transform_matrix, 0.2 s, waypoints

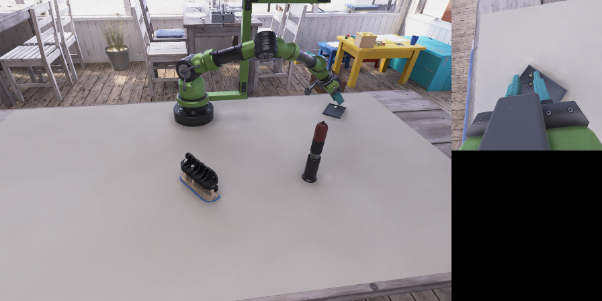R 1 647 49, -6 65 -75, 100 10 0, 29. Camera 1067 -12 604, -80 11 -60, 13 99 1
matrix: -0.072 0.995 -0.063 0.001 0.751 0.096 0.653 0.647 0.656 0.000 -0.754 0.049; gripper: 0.029

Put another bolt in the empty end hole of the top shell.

matrix: -0.094 0.992 -0.082 0.001 0.748 0.125 0.652 0.647 0.657 0.000 -0.754 0.030
